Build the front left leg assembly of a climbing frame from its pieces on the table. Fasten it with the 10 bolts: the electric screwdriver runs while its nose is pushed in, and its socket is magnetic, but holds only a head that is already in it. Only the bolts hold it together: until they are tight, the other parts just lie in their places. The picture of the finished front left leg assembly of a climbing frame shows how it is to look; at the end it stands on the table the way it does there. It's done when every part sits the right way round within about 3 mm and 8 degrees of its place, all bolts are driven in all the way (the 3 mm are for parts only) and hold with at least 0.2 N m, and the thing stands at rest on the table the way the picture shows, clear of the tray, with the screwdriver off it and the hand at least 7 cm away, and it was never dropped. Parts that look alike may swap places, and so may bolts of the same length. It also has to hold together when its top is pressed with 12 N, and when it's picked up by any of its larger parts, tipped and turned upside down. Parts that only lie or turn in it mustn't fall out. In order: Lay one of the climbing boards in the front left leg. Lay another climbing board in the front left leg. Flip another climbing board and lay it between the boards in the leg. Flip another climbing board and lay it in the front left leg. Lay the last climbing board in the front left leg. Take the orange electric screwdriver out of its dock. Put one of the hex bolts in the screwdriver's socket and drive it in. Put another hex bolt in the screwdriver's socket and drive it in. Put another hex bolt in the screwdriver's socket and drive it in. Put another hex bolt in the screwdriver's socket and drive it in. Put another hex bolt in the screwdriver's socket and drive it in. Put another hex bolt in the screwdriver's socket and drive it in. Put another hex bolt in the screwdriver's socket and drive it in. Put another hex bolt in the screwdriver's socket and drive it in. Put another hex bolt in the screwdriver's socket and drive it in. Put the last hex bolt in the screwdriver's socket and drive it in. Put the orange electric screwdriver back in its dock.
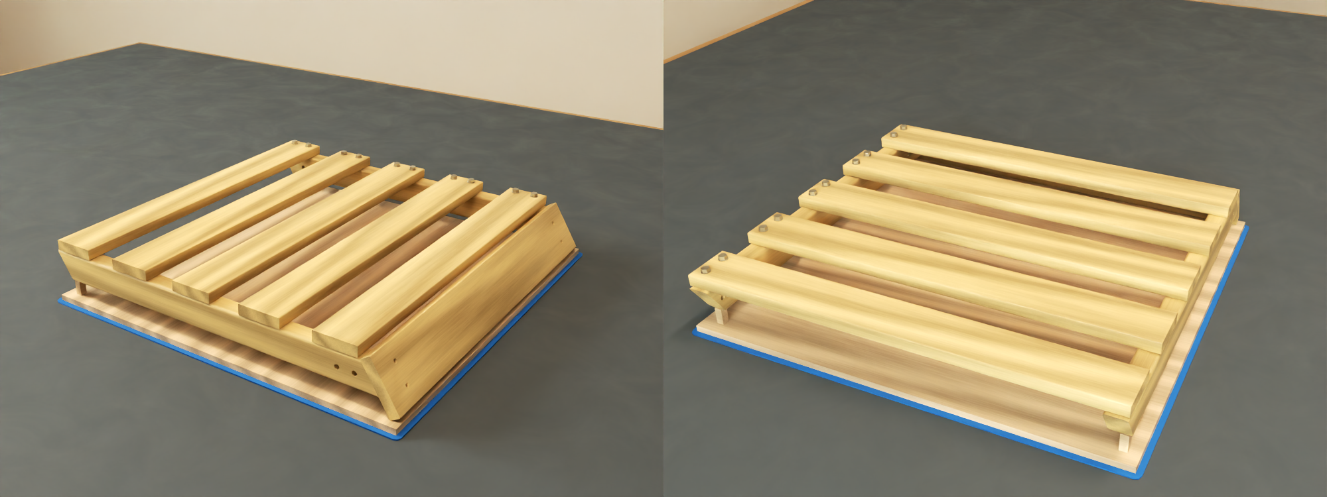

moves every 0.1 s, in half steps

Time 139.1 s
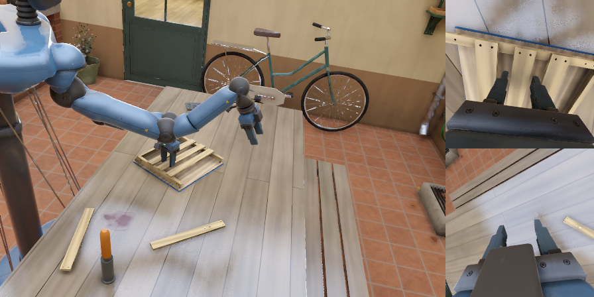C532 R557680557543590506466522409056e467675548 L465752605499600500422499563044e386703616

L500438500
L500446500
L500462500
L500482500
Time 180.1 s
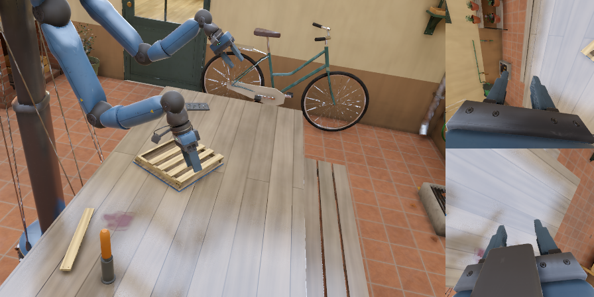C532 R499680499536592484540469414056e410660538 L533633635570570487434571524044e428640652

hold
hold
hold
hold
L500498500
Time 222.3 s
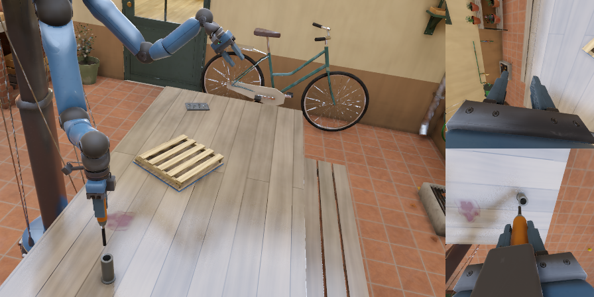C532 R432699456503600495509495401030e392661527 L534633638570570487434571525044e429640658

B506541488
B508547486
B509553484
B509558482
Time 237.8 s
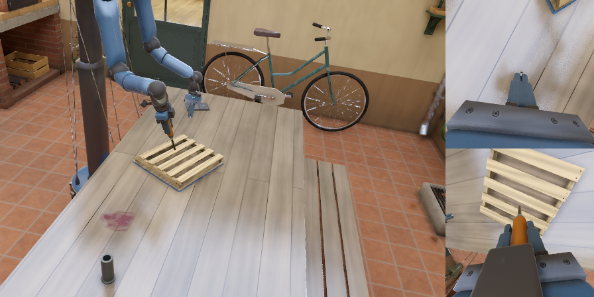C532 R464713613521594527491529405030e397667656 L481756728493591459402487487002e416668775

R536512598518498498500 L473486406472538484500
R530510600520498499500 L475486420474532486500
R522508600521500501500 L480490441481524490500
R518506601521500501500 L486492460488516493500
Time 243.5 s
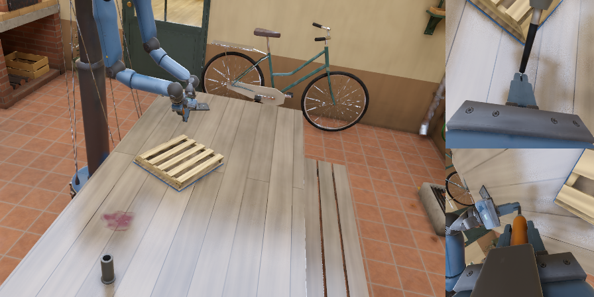C532 R472723683510576564488565425030e390670672 L475753708490582443401500517002e416668772

hold
hold
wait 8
R500500500501508506500
R500500500504530524500
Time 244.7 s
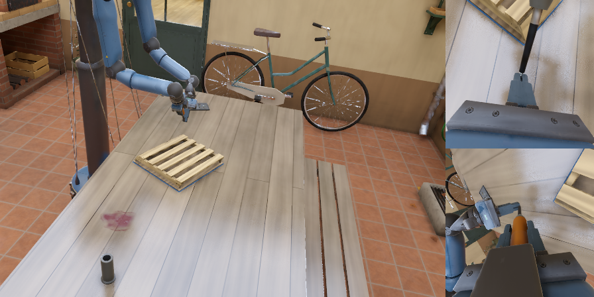C532 R472723683510576564487565425030e390670671 L475753708490582443401500517002e416668772

R500500500507546537500
R500500500508552541500
R500498502506540534500
R500498502499508506500
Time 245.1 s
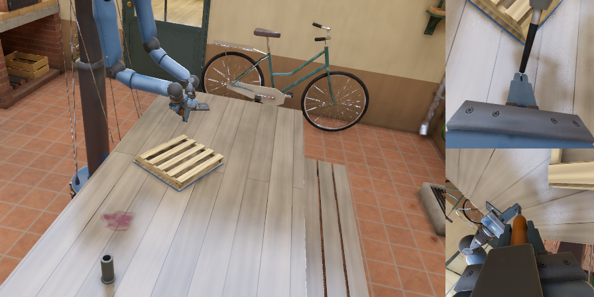C532 R472723683510576564445558440030e390670671 L475753708490582443401500517002e416668772

R500500502497488488500
R500500502500490490500
R500500500
hold
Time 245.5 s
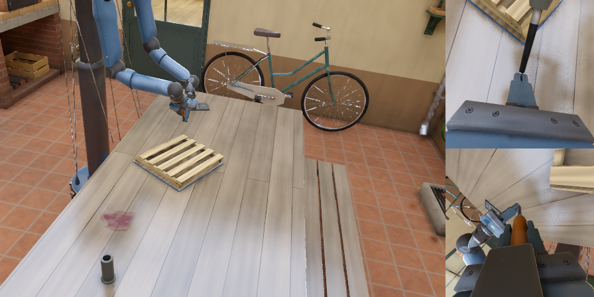C532 R472723683510576564452560436030e390670671 L475753708490582443401500517002e416668772

hold
hold
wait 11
R500500502498490490500
R500500502495464468500
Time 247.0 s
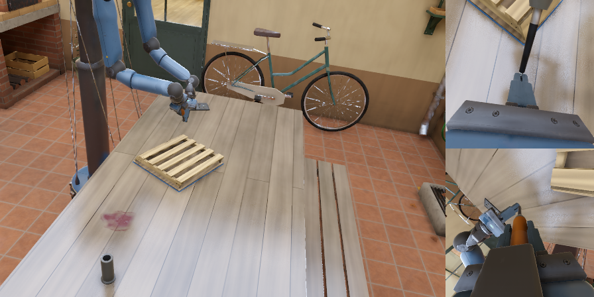C532 R472723683510576564460562433030e390670671 L475753708490582444401500517002e416668772

R500500500490442451500
R500498500491436447500
R500500502491438447500
R500500502490442451500
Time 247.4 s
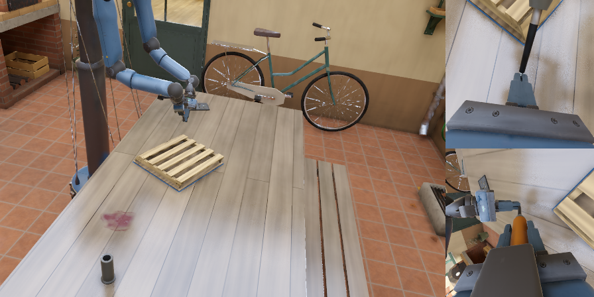C532 R472723684510576564520562424030e390670671 L475753708490582443401500517002e416668772

R498500500493458463500
R498498500498490490500
R500498500500512510500
R500498500500512510500
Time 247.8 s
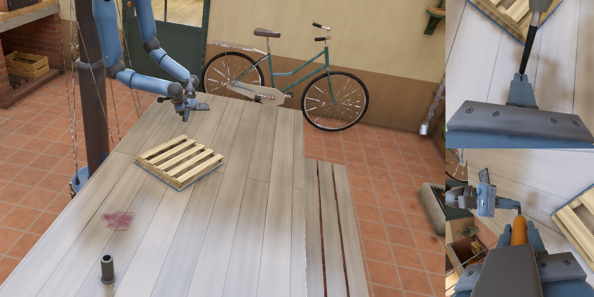C532 R472723684510576564529559425030e390670672 L475753708490582443401500517002e416668772

hold
hold
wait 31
L500500500500502500515
L500500500500502500507
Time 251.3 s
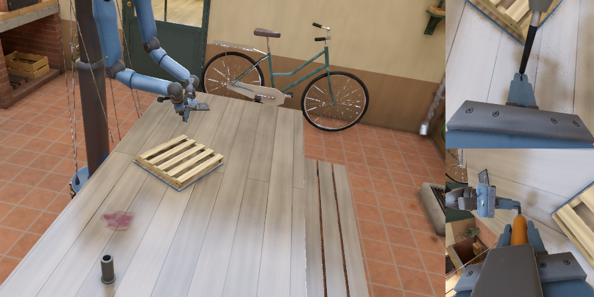C532 R472723684510576564528559424030e390670672 L475753708490582443402500518002e417668772

L500500500500500500500
hold
L499498502
L503492512501506496500
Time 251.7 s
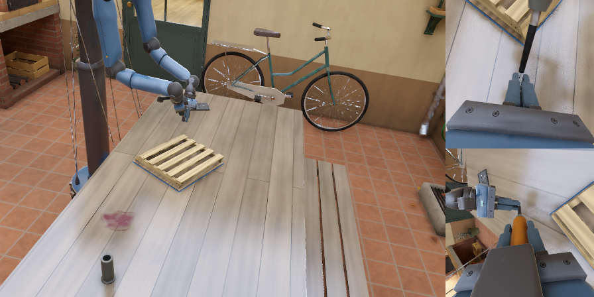C532 R472723684510577563528559424030e390670672 L475752708490582443402500518007e417668772

R500496500 L507486521500514490500
R499486488 L511488530499526480500
R501474471500498498500 L515496538501538471500
R513472443492496494500 L516502541501544469500
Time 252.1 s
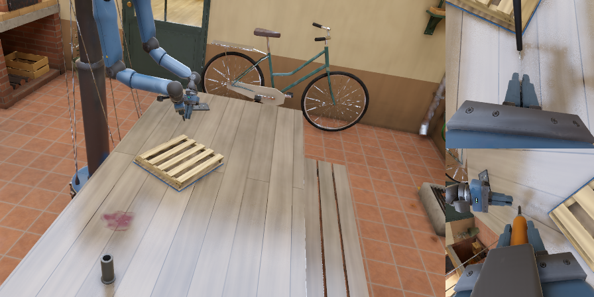C532 R472720679510577563529558424030e390670671 L478751715491584446410516540007e415668774

R526478420484494492500 L514504542501546469500
R533484406477492491500 L516504541502548467500
R534486399477490491500 L516504541502550467500
R529484397477488491500 L512502542503550469500
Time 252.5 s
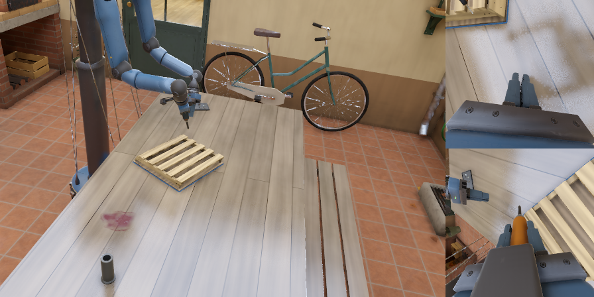C532 R479716658512585551538543418030e399668666 L482751724493586450437535569007e415669776

R525480396475490491500 L513502544505550468500
R519478397476490495500 L511502545505550468500
R514476396477490497500 L510502543503552470500
R514480394477492497500 L511502545504552472500
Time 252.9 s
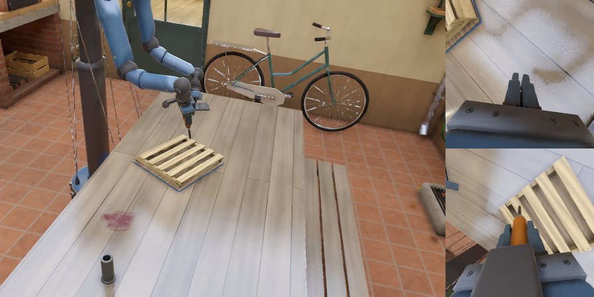C532 R484712635512593536546527415030e408664658 L485752734495589455477543587007e414669777

R514486394479492499500 L511502545506552472500
R514494394480492501500 L507502548506552472500
R514500394480494503500 L507502548504552474500
R510502393478494503500 L505502546504554474500
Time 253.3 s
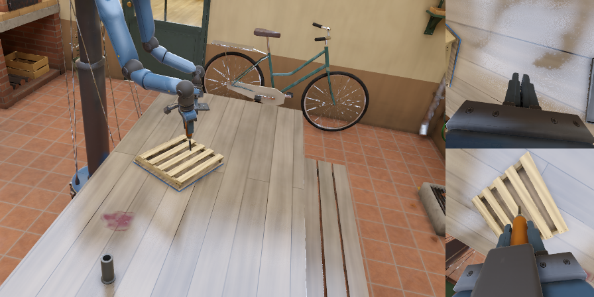C532 R487712612510597523550515415030e416659648 L487752744496591459521540589007e414669779

R506500394478492503500 L505502546506554474500
R499498393481492505500 L503502547507554476500
R493494391481490507500 L501502547505554478500
R488490396481490509500 L499502548505554478500
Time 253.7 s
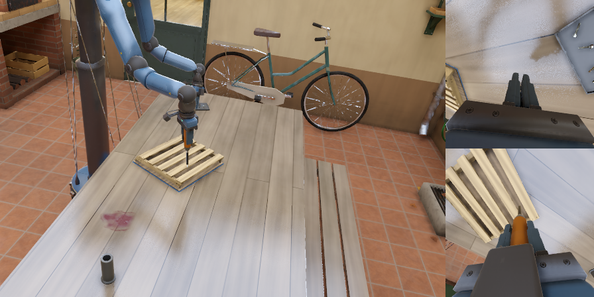C532 R486712588504600509556505417030e423650637 L487753754497593464562530573007e413669780

R484488407483490508500 L497502548505556478500
R486496431487492507500 L497500546506556480500
R490506457491494504500 L497500548506556480500
R495506481 L495500548506556482500
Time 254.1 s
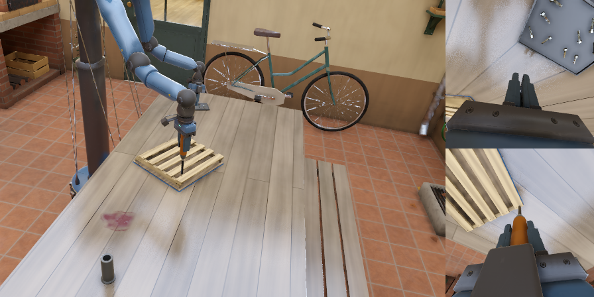C532 R484712575500600501560501420030e426643630 L486753764498595469590515541007e412669781

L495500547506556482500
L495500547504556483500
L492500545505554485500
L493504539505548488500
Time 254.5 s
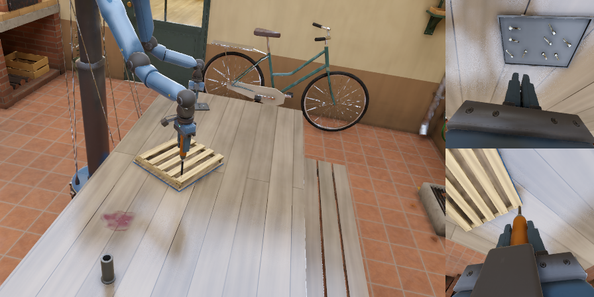C532 R484712574500600501560501420030e426643629 L484753774497596474600503501007e411669783

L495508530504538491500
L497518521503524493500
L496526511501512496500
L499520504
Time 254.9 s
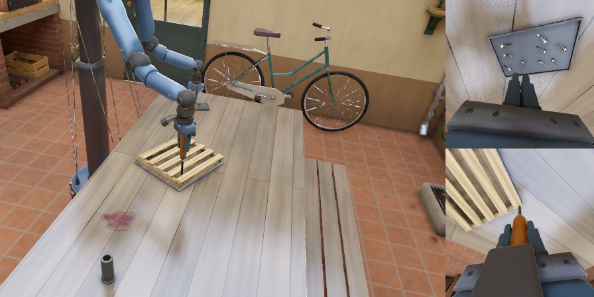C532 R484712574500600501560501420030e426643629 L483757778497597475599499485007e412669783

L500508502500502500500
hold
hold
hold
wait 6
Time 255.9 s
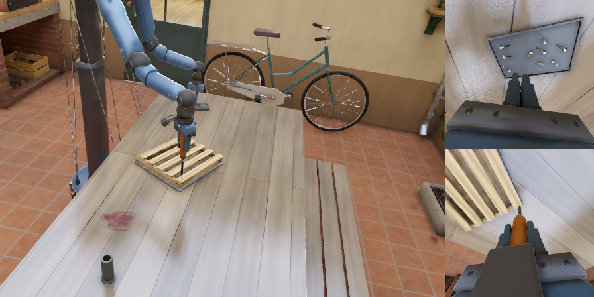C532 R484712574500600501560501420030e426643629 L483758778497597475599499484007e413669783

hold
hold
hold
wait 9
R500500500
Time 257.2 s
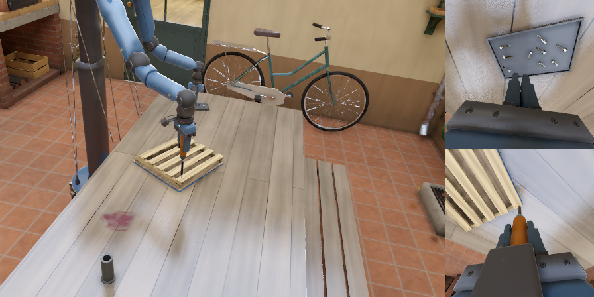C532 R484712574500600501560501420030e426643629 L483758778497597475599499484007e413669783

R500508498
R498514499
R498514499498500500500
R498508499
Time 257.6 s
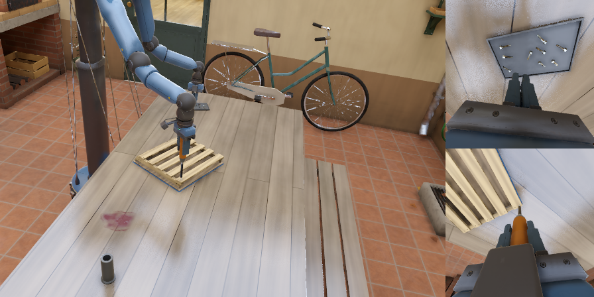C532 R483715574499600500560500420030e427642629 L483758778497597475599499484007e413669783

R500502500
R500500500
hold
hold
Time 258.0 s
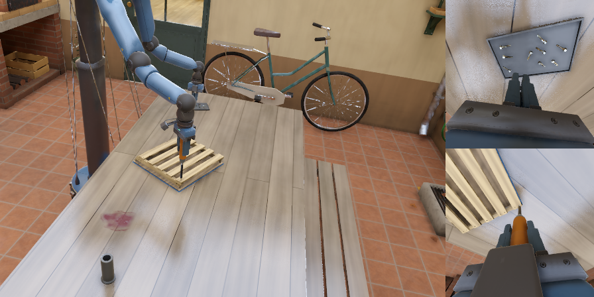C532 R483716574499600500560500420030e427642629 L483758778497597475599499484007e413669783

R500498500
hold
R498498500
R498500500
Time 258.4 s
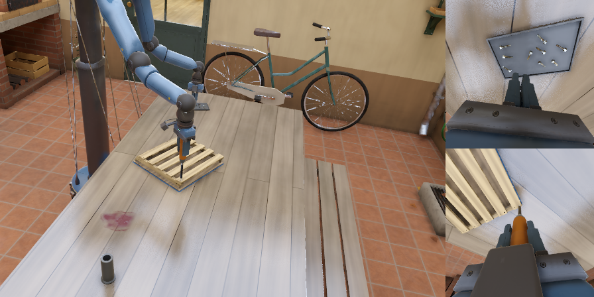C532 R483716574499600500560500420030e427642629 L483758778497597475599499484007e413669783

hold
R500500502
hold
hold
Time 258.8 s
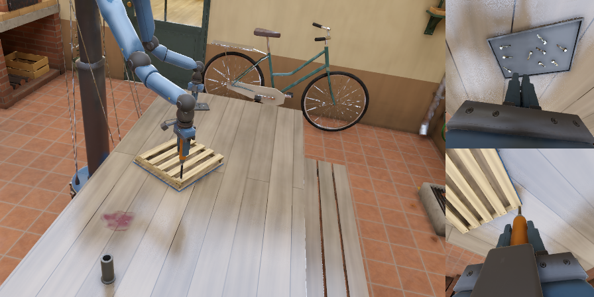C532 R483717574499600500560500420030e427642629 L483758778497597475599499484007e413669783

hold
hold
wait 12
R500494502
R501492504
